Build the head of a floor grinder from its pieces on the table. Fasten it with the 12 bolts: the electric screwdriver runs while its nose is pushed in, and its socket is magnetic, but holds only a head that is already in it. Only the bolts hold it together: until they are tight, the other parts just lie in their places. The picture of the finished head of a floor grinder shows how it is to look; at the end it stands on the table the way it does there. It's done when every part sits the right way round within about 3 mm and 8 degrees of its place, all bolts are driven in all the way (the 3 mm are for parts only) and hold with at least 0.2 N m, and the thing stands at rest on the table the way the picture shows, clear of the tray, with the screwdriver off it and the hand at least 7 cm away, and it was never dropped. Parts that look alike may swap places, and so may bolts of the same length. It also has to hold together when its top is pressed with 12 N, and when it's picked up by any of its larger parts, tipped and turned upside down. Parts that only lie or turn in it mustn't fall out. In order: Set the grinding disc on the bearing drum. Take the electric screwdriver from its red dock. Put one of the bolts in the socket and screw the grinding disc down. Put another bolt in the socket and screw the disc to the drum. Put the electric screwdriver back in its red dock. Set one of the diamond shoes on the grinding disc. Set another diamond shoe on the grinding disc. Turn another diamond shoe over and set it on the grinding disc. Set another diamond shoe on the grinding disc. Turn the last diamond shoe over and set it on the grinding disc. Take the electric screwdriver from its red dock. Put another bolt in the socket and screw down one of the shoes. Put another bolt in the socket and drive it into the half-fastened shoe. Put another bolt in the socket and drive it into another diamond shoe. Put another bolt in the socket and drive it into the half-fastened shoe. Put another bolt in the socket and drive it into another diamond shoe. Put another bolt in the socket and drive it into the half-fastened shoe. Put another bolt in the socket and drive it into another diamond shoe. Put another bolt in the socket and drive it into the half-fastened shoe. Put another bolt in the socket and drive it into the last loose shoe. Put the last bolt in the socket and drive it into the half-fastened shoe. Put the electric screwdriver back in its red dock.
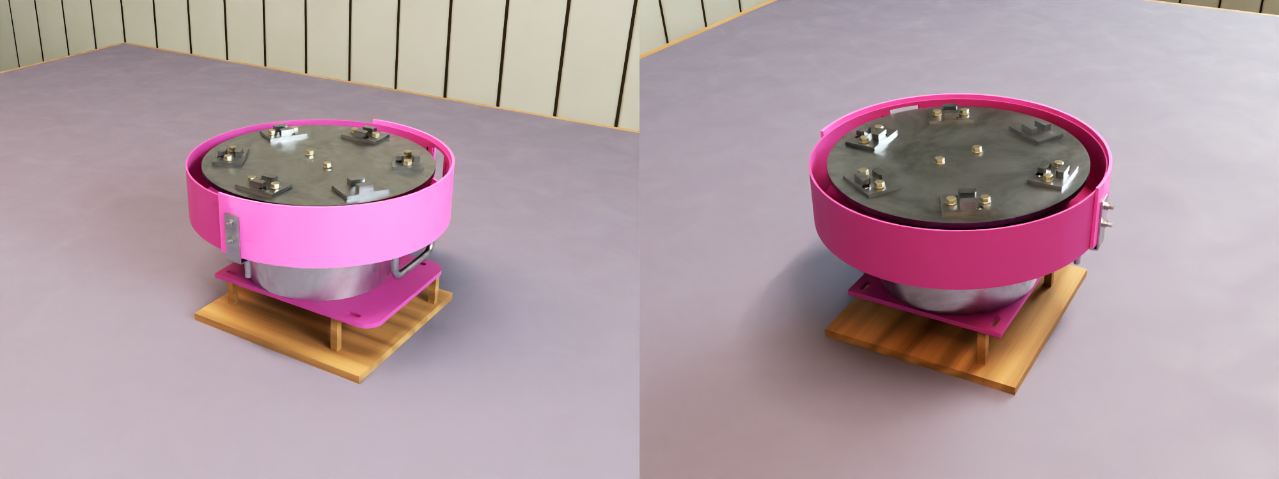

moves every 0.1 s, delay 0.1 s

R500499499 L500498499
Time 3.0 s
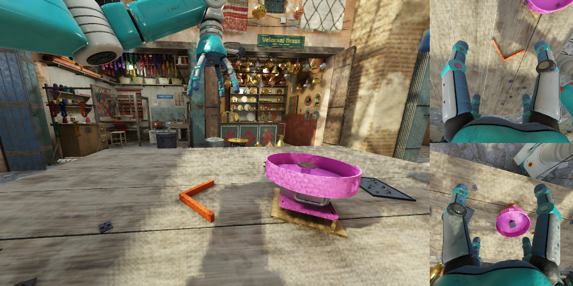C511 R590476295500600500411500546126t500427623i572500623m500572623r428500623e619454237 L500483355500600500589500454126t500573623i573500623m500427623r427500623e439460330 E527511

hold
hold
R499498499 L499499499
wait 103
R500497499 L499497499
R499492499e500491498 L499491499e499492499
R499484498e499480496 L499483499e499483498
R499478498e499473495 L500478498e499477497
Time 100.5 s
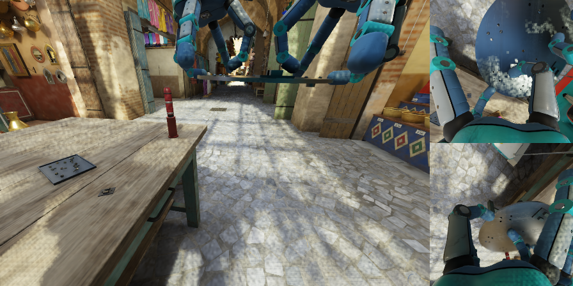C525 R531500299476597507408475529033t500477611i596500608m500523611r410500614e613449272 L503499311524597492592475471034t500524611i596500608m500476611r404500608e419460306 E507525

R493496500 L500496497 B499474511
B499475509
R497497501 L503497498 B498475514
R493496500 L500497497 B498476515
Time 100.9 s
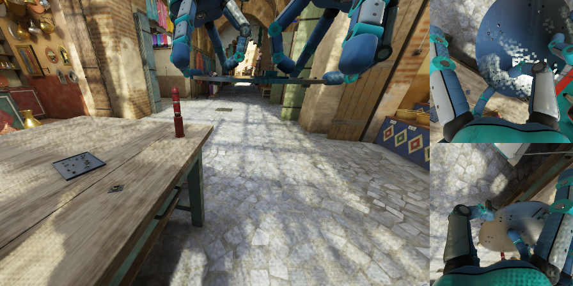C525 R530500299476597508407475528034t500476612i596500608m500523611r410500614e612449273 L502499311524597493592475472034t500524611i596500608m500476611r404500608e418460306 E507525

L499496496 B499477512
R496496500 B498477516
R494497502500499501500 L500497498500499500500 B498477521
R491496501t500509494 L497496497 B498479514
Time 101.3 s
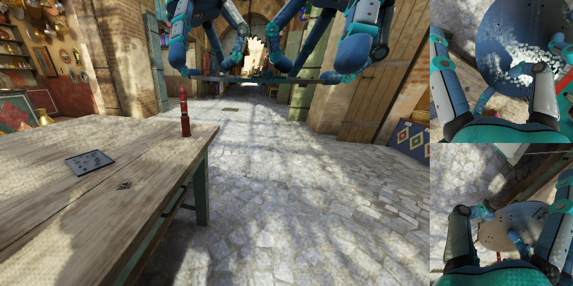C525 R529500299476597508407475529034t500476612i596500608m500523611r410500614e611449274 L501499311524597492592475472034t500524611i596500608m500476611r404500608e417460305 E507525

R496496500 L502497498 B498479516
R496496500 L503497497 B497480519
R494496500501499501500t500508495 L500497497 B497481518
R494496500 B497482514
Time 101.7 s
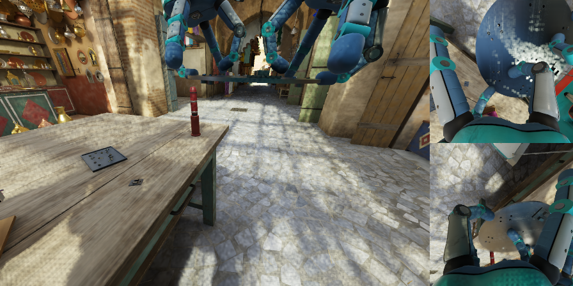C525 R528500299476597507407475528034t500476611i596500608m500523611r410500614e610449274 L500499311524597493593475473034t500524611i596500608m500476611r404500608e416460305 E507525

R497496500501500501500 L503497498m500514492 B497483517
R495496500 L501496497 B497483519
R493496500 L499496497 B497484518
R494496500 B497485518
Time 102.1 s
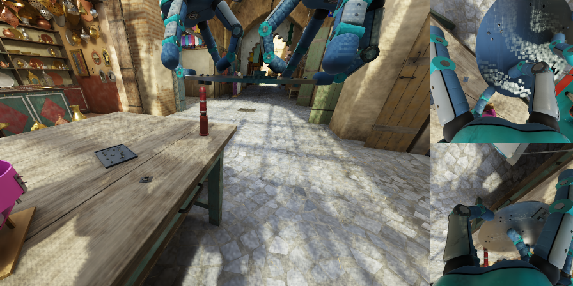C525 R527500299476597507407475528034t500476612i596500608m500523611r410500614e609449275 L499499311524597493593475473034t500524611i596500608m500476611r404500608e416460305 E507525

R495496500 L501497498 B497486518
R495496500 B497487518
R494496500 L500496497 B497488518
L501496497 B497488518
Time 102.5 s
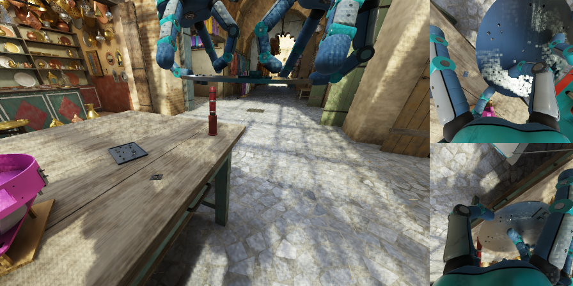C525 R526500300476597507407475527034t500476612i596500608m500523611r410500614e609449275 L498499311524597493593475473034t500524611i596500608m500476611r404500608e415460305 E507525

R495496500 B497489517
L502497498 B497490516
R496496500 B497491516
R496496500 L502496497 B497492515
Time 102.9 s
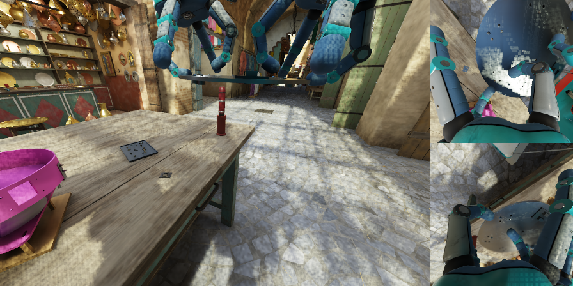C525 R525500300476597507407475527034t500476612i596500608m500523611r410500614e608449276 L497499312524597493593475473034t500524611i596500608m500476611r404500608e414460305 E507525

R496496500r496500497 L502496497 B498493515
R496496500 L502497498 B498493514
R496496501 L502497498500501499500 B497494515
R495496500t500509494r497500497 L501496497 B497495513
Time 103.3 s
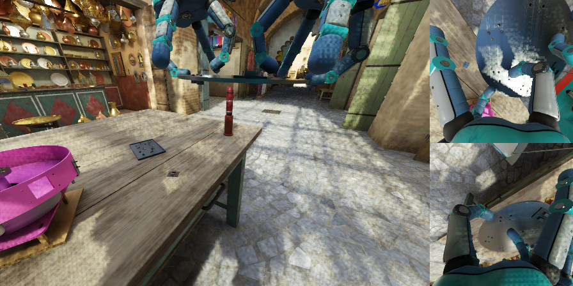C525 R525500300476597507407475528034t500476612i596500608m500523611r407500612e607449276 L497499312524597493593475473034t500524611i596500608m500476611r404500608e413460304 E507525

Rr497500497 B498495511
R497496499500501501500r497500497 B499496511
Rr498500498 L503497498m500514493 B498496512
R496496500501500500500 B498497512
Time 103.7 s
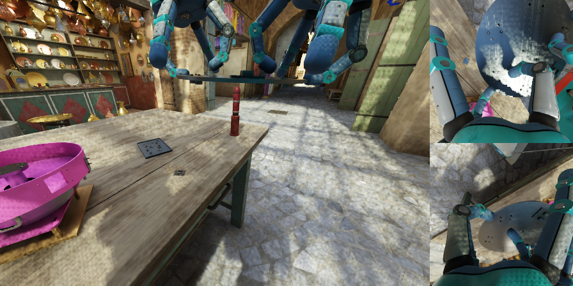C525 R525500300476597507407475528034t500476611i596500608m500523611r407500612e607449276 L496499312524597492593475472034t500524611i596500608m500476611r404500608e413460304 E507525

L502496497501501499500 B499498508
R497496500501500501500t500509495r498500498 L504496498 B499498508
Rr498500498 L504497498500501499500m500514492 B499498508
R497496499 B499499507
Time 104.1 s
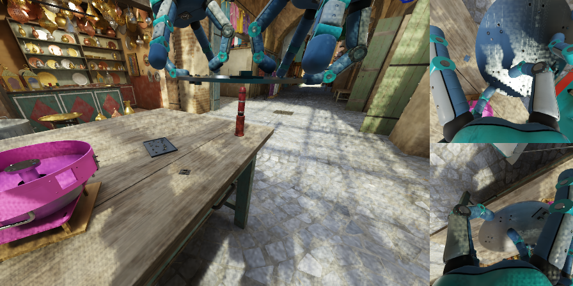C525 R525500300476597507407475529034t500476611i596500608m500523611r408500612e607449276 L496499312524597493592475471034t500524611i596500608m500476612r404500608e413460304 E507525

Rr498500498 L504496497 B499499506
R498496499500501501500 B500500504
Rr497500497 L505496498500501499500 B500500503
R498497500
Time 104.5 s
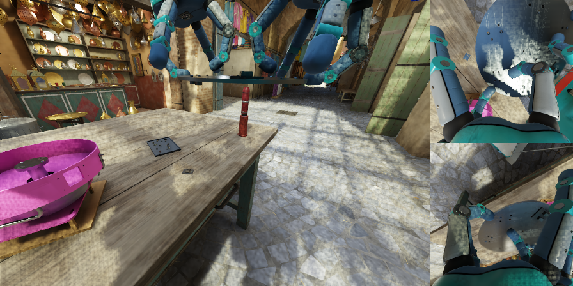C525 R525500300476597507408475529034t500476611i596500608m500523611r410500614e607449276 L497499312524597493592475471034t500524611i596500608m500476612r404500608e413461305 E507525

R498497499501500500500 L504497497m500514491 B500500501
B500500503
R496496501t500510494 L501497498 B500500510
R492496502501499501500 L498496497500499500500 B500500513
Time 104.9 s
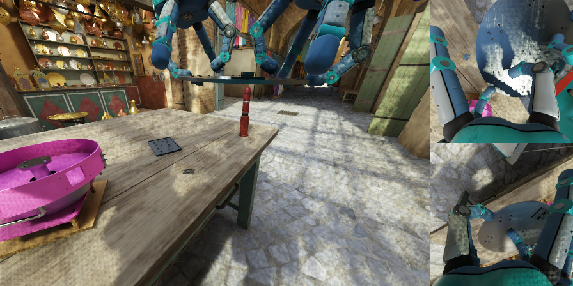C525 R525501299476597508408475530034t500476612i596500608m500523611r410500614e608449276 L497499312524597492592474471034t500524611i596500608m500476611r404500608e414461305 E507525

L497496496 B500501509
R496496499 L502496497
R499496499500501501500 L507497498500501499500 B500502502
R499496499t500509495 L507497498500502499500 B500502503
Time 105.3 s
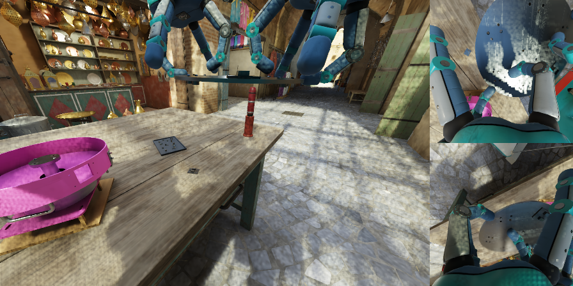C525 R524500300476597508408475529033t500476611i596500608m500523611r410500614e607449277 L496499312524597492593475472034t500524611i596500608m500476611r404500608e413460304 E507525

B500502503
L503496497 B500502504
R496496500 L502496497501500499500 B500502505
R495496501 L501496497 B500502507
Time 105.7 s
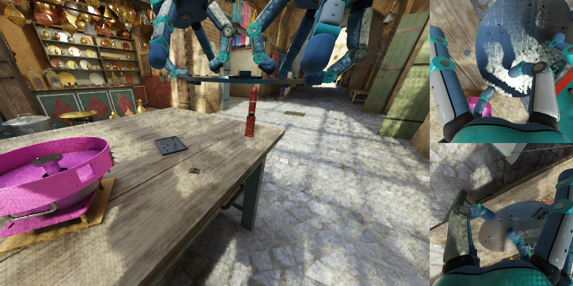C525 R524500299476597507408475530034t500476612i596500608m500523611r410500614e607449276 L496499312524597492592475470034t500524611i596500608m500476611r404500608e413461305 E507525

R494496500501499500500 L501496497 B500503508
R494496500 L501496497500500499500 B500503509
L501497497 B500503509
R495496500 L501497497500499499500 B500504510
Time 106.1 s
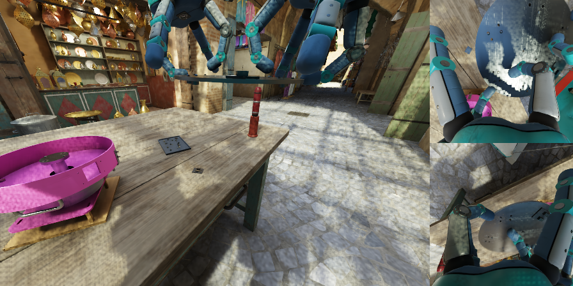C525 R524500300477597508408475529034t500476612i596500608m500523611r410500614e606449277 L495499312524597493592475471034t500524611i596500608m500476611r404500608e412461304 E507525

R494496500501499501500 L501497497 B500504512
R494496500 L500496497 B500505512
R494496500 L500496498 B500505512
R495496501 L501497498 B500506513
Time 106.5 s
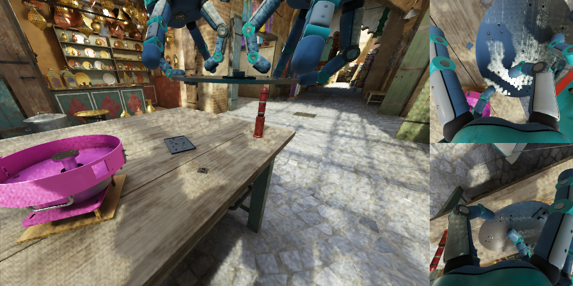C525 R523500300476597508407475528034t500476612i596500608m500523611r410500614e605449277 L494499312524597493592474472034t500524611i596500608m500476611r404500608e411461304 E507525

R495496501500499501500t500509494 L501497497 B500506515
R494496500 L500497497 B501507516
R494496500 L500497497 B501508517
R494497501e495496501 L500497498500499500500 B501508515
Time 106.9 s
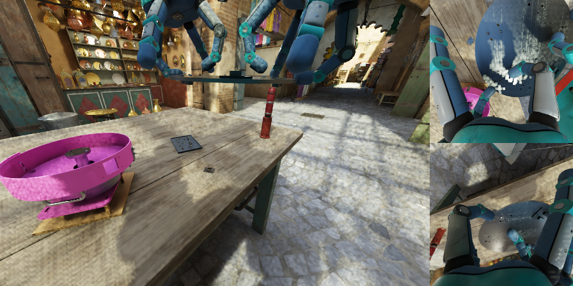C525 R522500300476597507407475528034t500476612i596500608m500523611r410500614e605449278 L493499312524597493592475472034t500524611i596500608m500476611r404500608e410461304 E507525

R495497499 Le500496499 B501509517
R494496499 L501496497500500499500 B502510517
R494495500 L500496498 B502511517
B501511515
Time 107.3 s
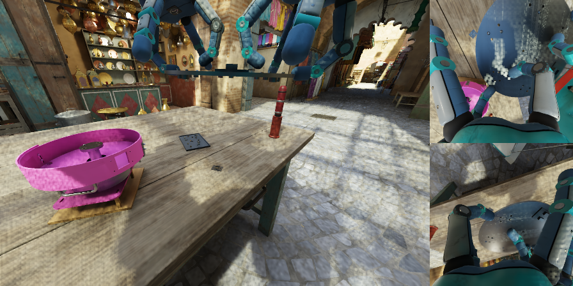C525 R521499300476597507407475528034t500476612i596500608m500523611r410500614e604447278 L492497312524597493593475473034t500524611i596500608m500476611r404500608e409458303 E507525

R496496499 B501512516
R495496499 L501496496 B501513518
R494497501 L500497498m500514491 B501514517
R494496501 L500497498 B500514519
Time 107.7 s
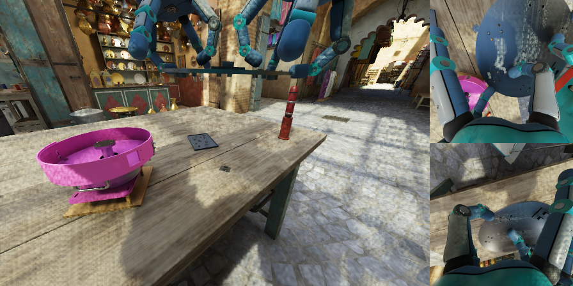C525 R520499300476597507407475528034t500476611i596500608m500523611r410500614e602447279 L491497312524597493593475473034t500524611i596500608m500476611r404500608e408458302 E507525

R494496500 B500515518
L501496497 B501516520
R494496501501499501500 L500497498 B501517518
L502498499 B500518514
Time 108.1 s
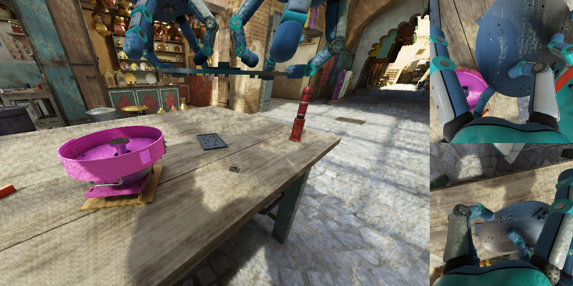C525 R519499300476597507407475528034t500476611i596500608m500523611r410500614e602447279 L490497312524597493593475473034t500524611i596500608m500476611r404500608e408458303 E507525

R497496499 B500518516
R496495498 L503495496 B500519518
R494496500 L500496498 B500520516
R495497500 B500521517
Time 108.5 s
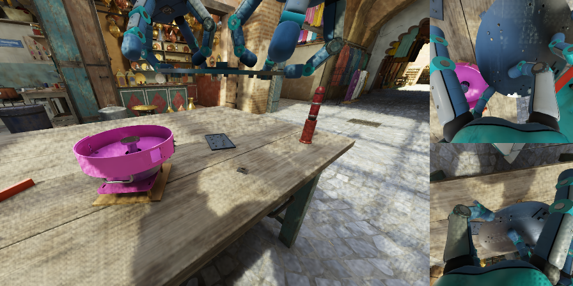C525 R519499301476597507407475527034t500476611i596500608m500523611r410500614e602447279 L490497312524597493593475473034t500524611i596500608m500476611r404500608e407458303 E507525

R495496499 L502497497 B500521516
Rt500508495 Lm500513492 B500522514
R496496500500501500500 B500523514
L503496498 B499524513
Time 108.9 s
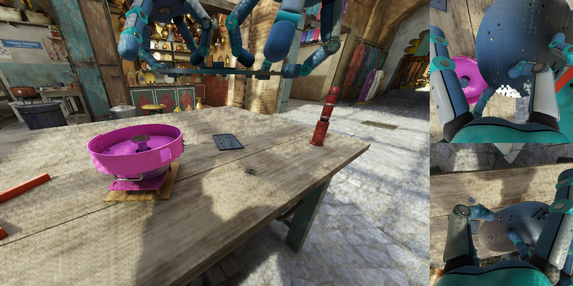C525 R518499301476597507407475527034t500476611i596500608m500523611r410500614e601447279 L489497312524597493593475473034t500524611i596500608m500476611r404500608e407458302 E507525

R496496500501500501500 L502496498500501499500 B499524512
R496496499 B499525515
R494496500 L501497498 B500525512
R496496500t500509495e497495501 B500526512
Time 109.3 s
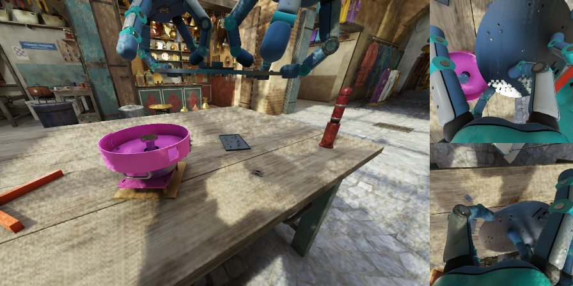C525 R517499301476597507407475528034t500476611i596500608m500523611r410500614e601447279 L489497313524597492593475472034t500524611i596500608m500476611r404500608e406458302 E507525

L503496498 B499527507
R499496499501501501500 L506496497501501499500 B498527507
B499527510
R496497500 L502497498m500513493 B499527512
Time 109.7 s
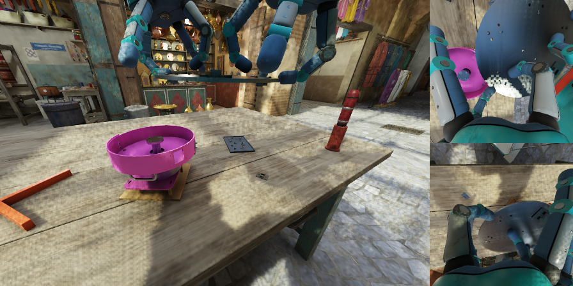C525 R517500301476597508408475529034t500476612i596500608m500523611r410500614e600447279 L489499313524597493592475472034t500524611i596500608m500476611r404500608e406459302 E507525

B499528505
R499496499 L505496497500501500500 B499529504
R499496499500501501500 L506496498 B499529503
R498496499 L505497498500501499500 B498529503
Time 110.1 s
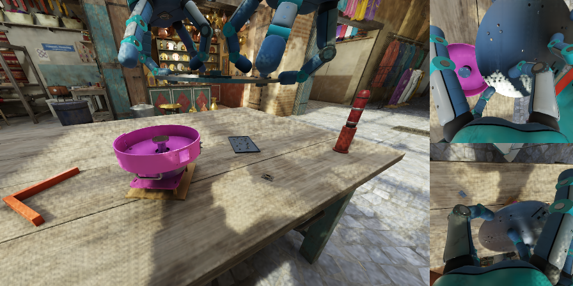C525 R517500301476597508408475529034t500476612i596500608m500523611r410500614e601447279 L489499313524597493592475471034t500524611i596500608m500476611r404500608e407459302 E507525

B498529503
R498496499501500500500
B498529503
R495496501 L501497498 B498529513
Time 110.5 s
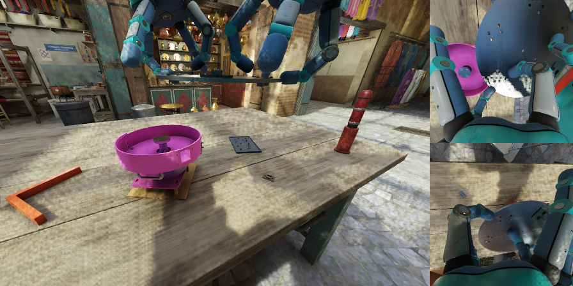C525 R518500300476597508408475530034t500476612i596500608m500523611r410500614e601447279 L490499313524597492592475470034t500524611i596500608m500476611r404500608e407459302 E507525

R488496502500497501500t500510494 L493497497500498499500 B499529530
R480496503500495501500 L484497496500495499500 B499530541
R479497504500495500500 L484497497500495499500 B499532538
R489496501501498500500 L495496497 B499534529
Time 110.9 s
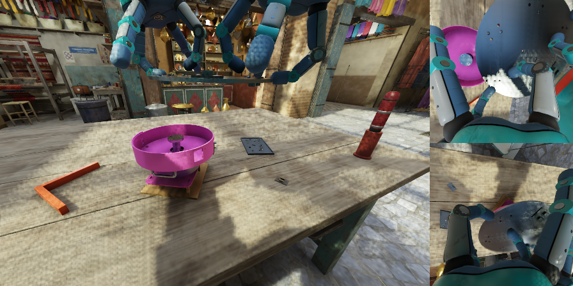C525 R514500301476597507407475527034t500476612i596500608m500523611r410500614e598448281 L486499313525597493593474474034t500524611i596500608m500476611r404500608e403460301 E507525

R500495498501501501500 L507496498500502500500m500514492 B499536511
R509496497501504501500 L517496499500505500500
R510496496501505501500 L518496499501505499500
R505496497501503501500 L512496498501504499500
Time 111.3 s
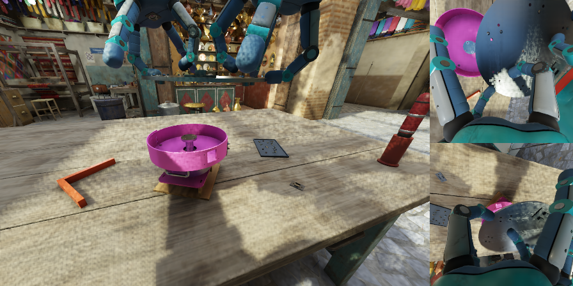C525 R514500301476597507407475528034t500476611i596500608m500523611r410500614e597448281 L486499313524597492593475473035t500524611i596500608m500476611r404500608e404460301 E507525

L506496498
hold
L503497498
hold
